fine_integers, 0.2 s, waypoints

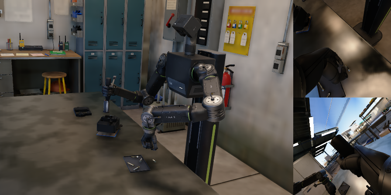R 475 -122 263, -25 97 6, 96 24 18, 0, tips 31 54 86, 16 29 61, 5 27 61, -7 23 58, -18 23 58. L 395 283 56, -17 46 -87, 4 89 46, 1, tips 15 -29 91, 15 -49 92, 5 -36 62, -9 -34 55, -18 -33 50. Base. Camera 1020 1390 699, -43 -86 -28, -90 43 6
47480,-12162,26280,-8768,-13721,-11782,0,3065,5419,8596,1637,2895,6110,508,2750,6095,-734,2350,5829,-1765,2298,5761,39504,28281,5642,-5,-28802,-7004,63,1459,-2947,9069,1529,-4931,9164,484,-3611,6234,-852,-3373,5540,-1818,-3268,5009,0,0,0

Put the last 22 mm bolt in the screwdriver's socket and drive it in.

47449,-12139,26339,-8802,-13750,-11770,0,2817,6292,8014,1765,3797,4225,408,3850,4595,-843,3648,4228,-1902,3489,3762,39460,28319,5523,-3081,-28735,-6790,63,1418,-2963,9098,1514,-4948,9171,473,-3611,6243,-857,-3385,5513,-1799,-3270,5015,1,3,1
